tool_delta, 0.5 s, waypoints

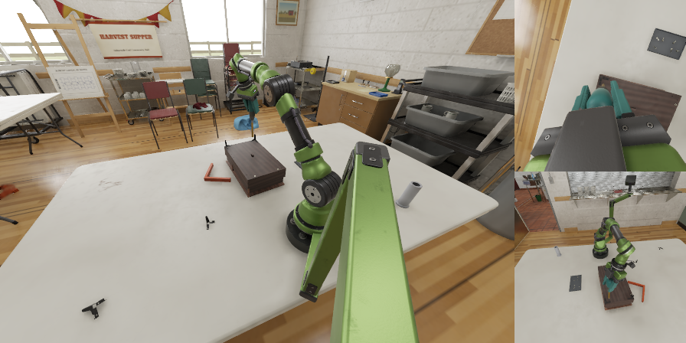R -22 282 891, 25 92 29, 77 -1 -64, 39. Camera 561, 0 60 80, 100 0 0

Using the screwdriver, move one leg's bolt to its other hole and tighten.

R498488516500500500490
